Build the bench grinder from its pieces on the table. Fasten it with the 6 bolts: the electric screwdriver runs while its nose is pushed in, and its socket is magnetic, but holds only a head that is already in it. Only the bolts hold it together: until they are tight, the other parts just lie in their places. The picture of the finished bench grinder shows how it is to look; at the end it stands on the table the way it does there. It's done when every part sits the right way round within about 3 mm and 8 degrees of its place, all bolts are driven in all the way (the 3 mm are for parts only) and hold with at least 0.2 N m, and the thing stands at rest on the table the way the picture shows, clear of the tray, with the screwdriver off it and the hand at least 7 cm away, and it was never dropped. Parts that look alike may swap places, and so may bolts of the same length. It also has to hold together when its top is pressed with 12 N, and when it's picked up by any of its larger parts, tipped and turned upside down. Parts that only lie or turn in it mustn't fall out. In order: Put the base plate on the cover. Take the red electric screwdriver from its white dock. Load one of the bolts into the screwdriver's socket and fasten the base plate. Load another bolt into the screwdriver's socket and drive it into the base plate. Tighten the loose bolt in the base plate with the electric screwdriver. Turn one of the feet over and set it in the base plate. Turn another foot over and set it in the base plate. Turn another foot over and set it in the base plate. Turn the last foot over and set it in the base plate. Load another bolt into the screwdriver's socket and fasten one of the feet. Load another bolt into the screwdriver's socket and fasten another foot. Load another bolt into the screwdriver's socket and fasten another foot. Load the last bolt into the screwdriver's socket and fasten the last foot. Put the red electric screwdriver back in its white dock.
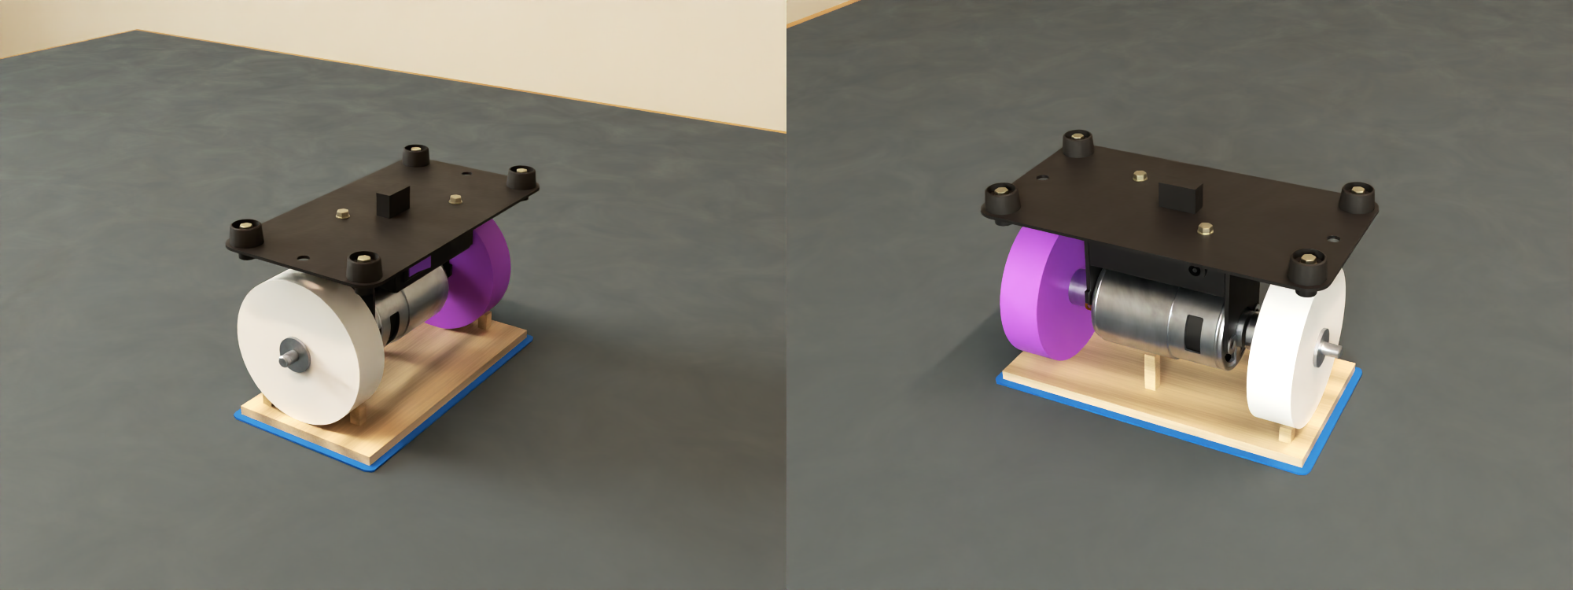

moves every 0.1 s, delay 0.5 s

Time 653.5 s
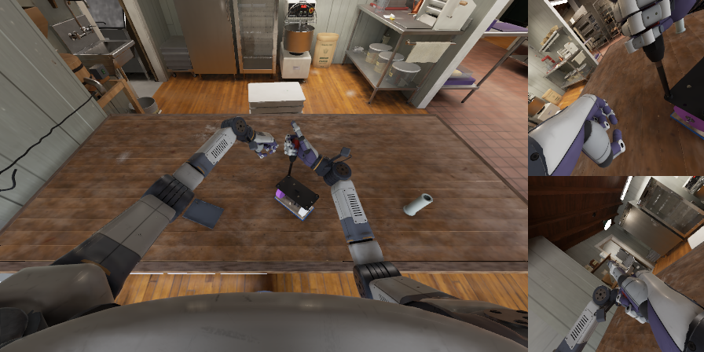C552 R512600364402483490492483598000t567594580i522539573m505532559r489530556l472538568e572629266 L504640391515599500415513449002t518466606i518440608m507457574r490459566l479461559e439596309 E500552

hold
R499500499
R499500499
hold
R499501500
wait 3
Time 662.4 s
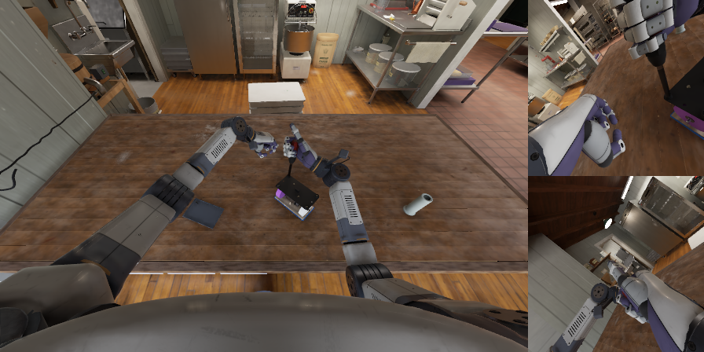C552 R512602364402484489492482598000t568594580i522539572m505532559r489530556l472538568e567630265 L504640391515599500415513449002t518466606i518440608m507457574r490459566l479461559e439596309 E500552

hold
hold
hold
hold
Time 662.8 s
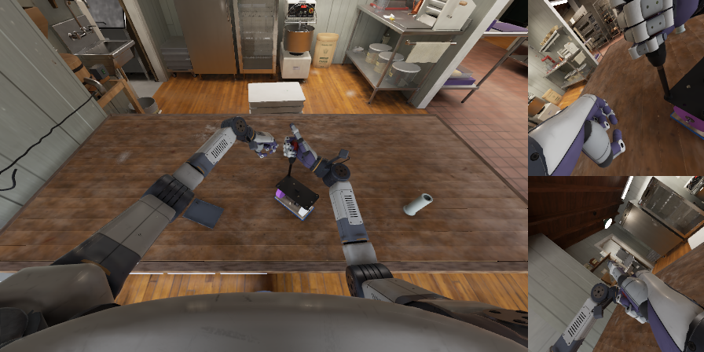C552 R512602364402484489492482598000t568594580i522539572m505532559r489530556l472538568e567630265 L504640391515599500415513449002t518466606i518440608m507457574r490459566l479461559e439596309 E500552

hold
R500502501 L498500499
R500500500e504499498 L492499496500499500500
R500495500e510498499 L481498492499497500500
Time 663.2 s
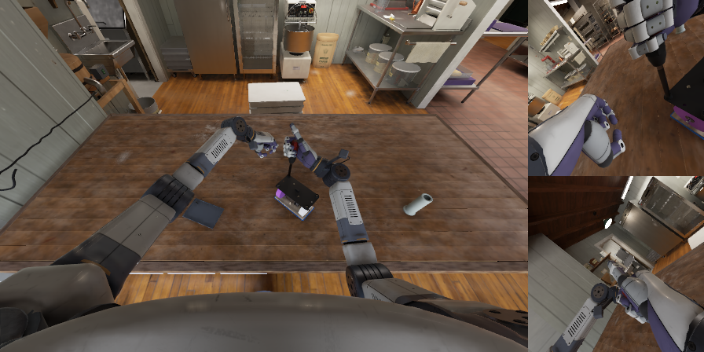C552 R512602364402484489492482598000t568594580i522539572m505532559r489530556l472538568e567630265 L504640391515599500415513449002t518466606i518440608m507457574r490459566l479461559e439596309 E500552

R500488500e517496501 L469496487498495500500
R499482500r500501497e517496503 L460496483498494501500
R499476499 L453497480498493501500
R499479498 L450500478497493501500
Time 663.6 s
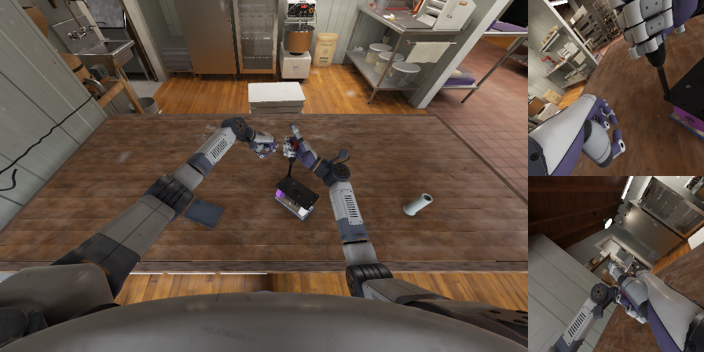C552 R512602364402484489492483598000t568594580i522539572m505532559r489530556l472538568e567630265 L504640391515599500415513449002t518466606i518440608m507457574r490459566l479461559e438596309 E500552

R500484500 L449502478497493500500
R500491501 L450506477497493501500
R500496501 L450509477497493501500
L450512476497493501500
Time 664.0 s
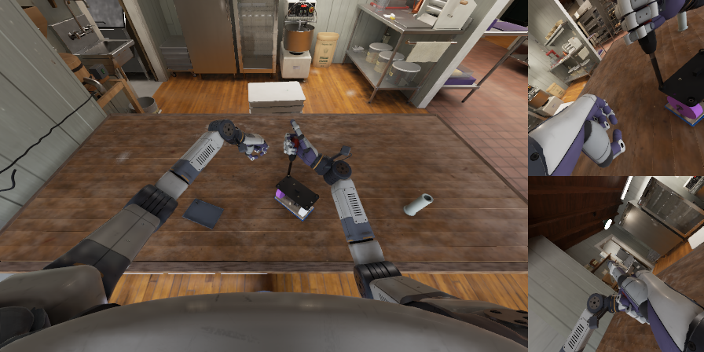C552 R512596363402483489492484598000t568594580i522539572m505532559r489530556l472538568e573628266 L490639384514599500419511442002t518466606i518440608m507457574r490459566l479461559e423601302 E500552

L450514477497493500500e464501470
L451518478497493500500
L451520479497493501500
L454522480497493501500
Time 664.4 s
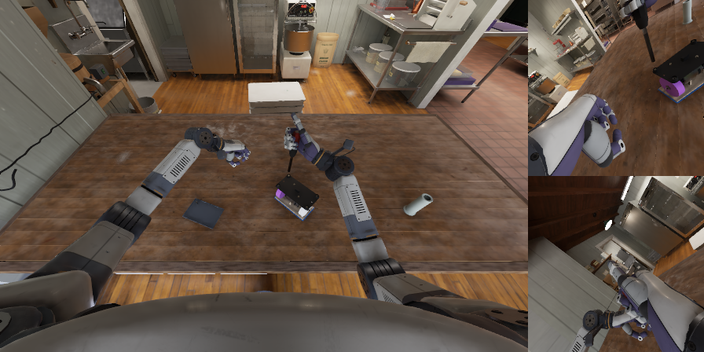C552 R512592363402482489492484598000t568594580i522539572m505532559r489530556l472538568e574627267 L473640377514599498425509435002t518466606i518440608m507457574r490459566l479461559e411604294 E500552

L454524479497493501500
L455525479497493500500
L455527479497493500500
L457527480497494500500
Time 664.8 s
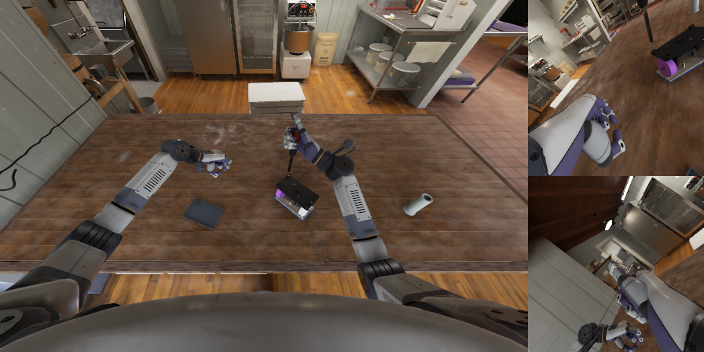C552 R512592363402482490492484598000t568594580i522539572m505532559r489530556l472538568e575627267 L451647367513599495432506427002t518466606i518440608m507457574r490459566l479461559e394605279 E500552

L460528482498494500500
L467525485498495500500
L475519488499496501500
L486511492499498501500
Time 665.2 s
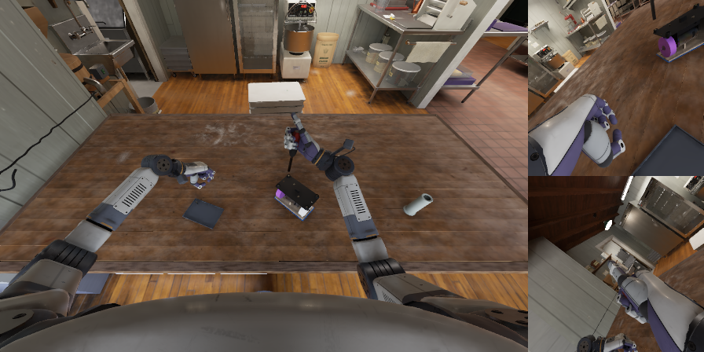C552 R512592364402482490492484598000t568594580i522539572m505532559r489530556l472538568e574627267 L434656359514599493439503421002t518466606i518440608m507457574r490459566l479461559e386605268 E500552

L494504497
L498501499
hold
hold
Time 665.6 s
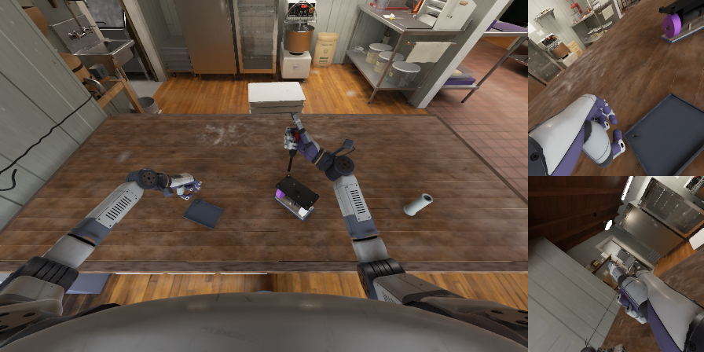C552 R512592363402482490492484598000t568594580i522539572m505532559r489530556l472538568e574627267 L422665353514599491444501417002t518466606i518440608m507457574r490459566l479461559e383604261 E500552

hold
hold
hold
hold
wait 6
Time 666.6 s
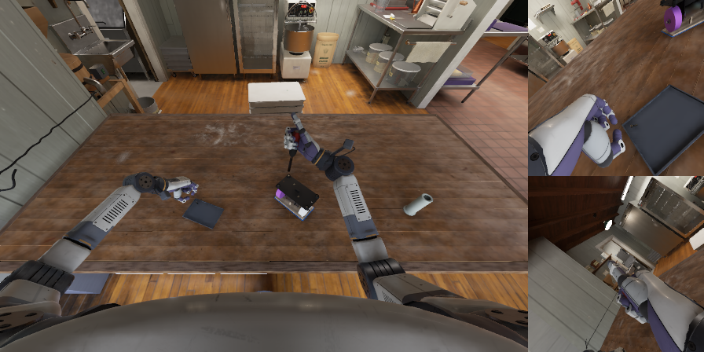C552 R512592363402482490492484598000t568594580i522539572m505532559r489530556l472538568e574627267 L419666352513599491445500417002t518466606i518440608m507457574r490459566l479461559e381604259 E500552

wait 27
L501501499
L502503498
L504504497
L505504497
L505503497
L505503497
L504503497
L504504497
L504505497
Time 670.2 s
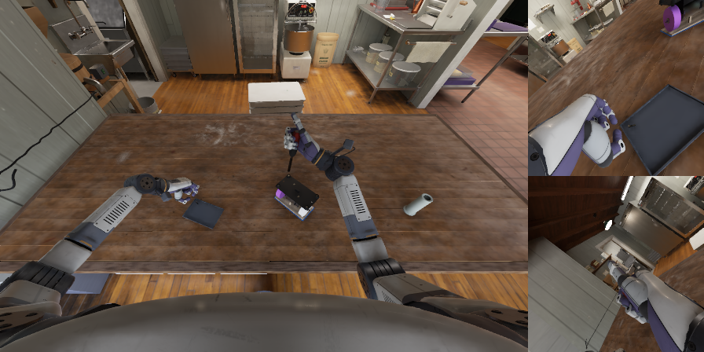C552 R512592363402482490492484598000t568594580i522539572m505532559r489530556l472538568e574627267 L420668351513599491445500417002t518466606i518440608m507457574r490459566l479461559e382605259 E500552

L504505496
L504504496
L505503496
L504504497
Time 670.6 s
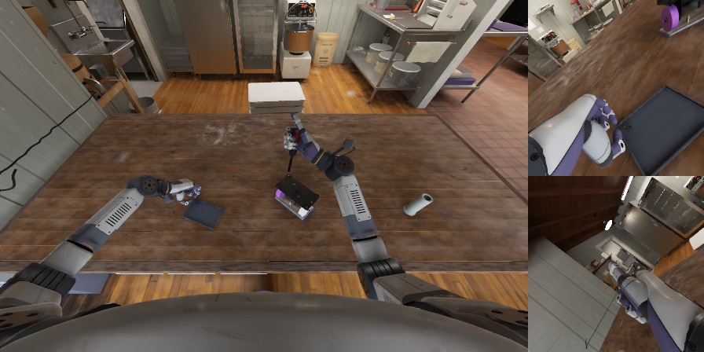C552 R512592363402482490492484598000t568594580i522539572m505532559r489530556l472538568e574627267 L422669350513599491445500417002t518466606i518440608m507457574r490459566l479461559e382605258 E500552

L503505498
L501504500
L500503500
L500502500
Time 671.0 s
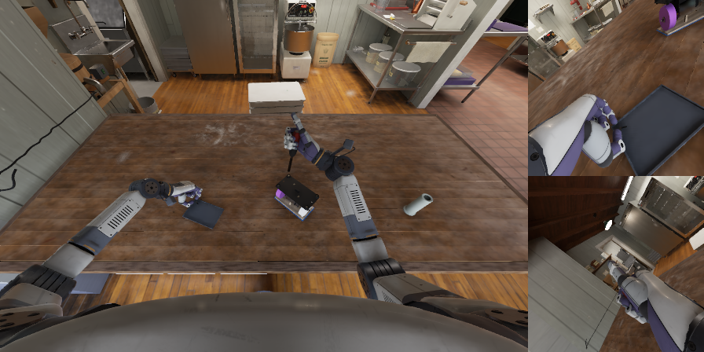C552 R512592363402482490492484598000t568594580i522539572m505532559r489530556l472538568e574627267 L423670349513599491445500417002t518466606i518440608m507457574r490459566l479461559e382606257 E500552

L500502500
L500502500
L499502500
L499502500
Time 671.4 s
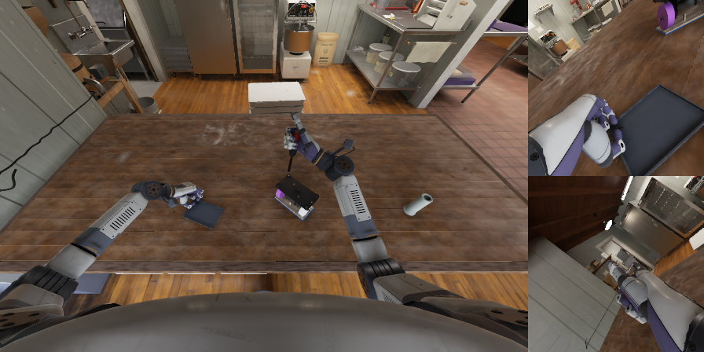C552 R512592363402482490492484598000t568594580i522539572m505532559r489530556l472538568e574627267 L424672348513599491445500417002t518466606i518440608m507457574r490459566l479461559e383607257 E500552

L500500500
hold
hold
Li499500501
hold
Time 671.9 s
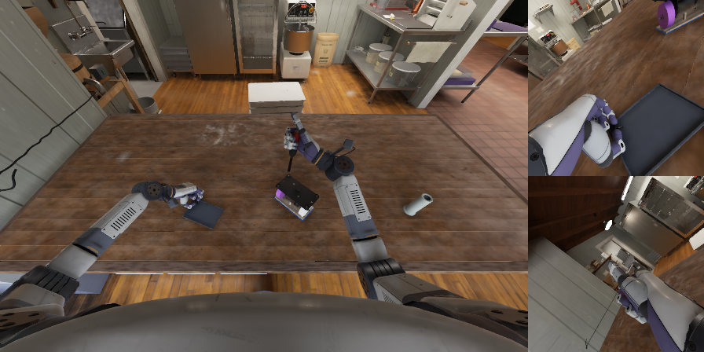C552 R512592364402482490492484598000t568594580i522539572m505532559r489530556l472538568e574627267 L424673349513599491445500417002t518466606i519441607m507457574r490459566l479461559e383607257 E500552

hold
L499500499i499499501
L498500498
L497500497
L497501496
L497501495
L497501495i500500499
L497501495
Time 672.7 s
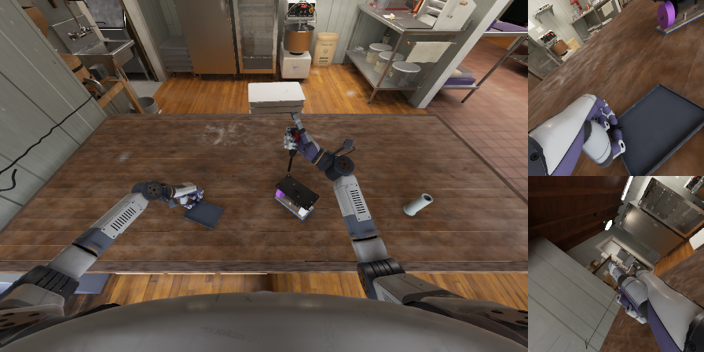C552 R512592363402482490492484598000t568594580i522539572m505532559r489530556l472538568e574627267 L424673348513599491445500417003t518466606i518440608m507457574r490459566l479461559e383607257 E500552

L497501495i500501499
L497500495
L497498496
L498495497
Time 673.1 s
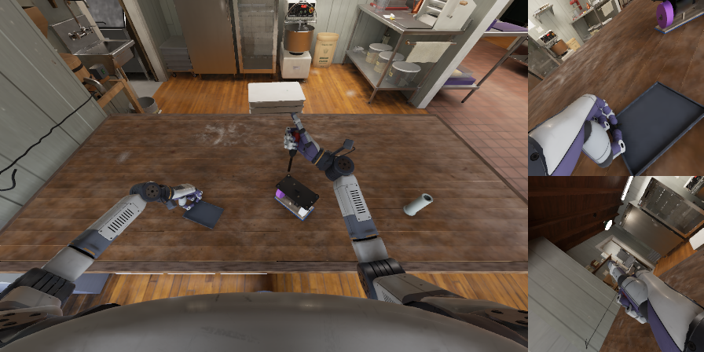C552 R512592363402482490492484598000t568594580i522539572m505532559r489530556l472538568e574627267 L423673346513599491445500417003t518466606i518440609m507457574r490459566l479461559e382606255 E500552

L499490498
L497488500
L491487505
L486488509
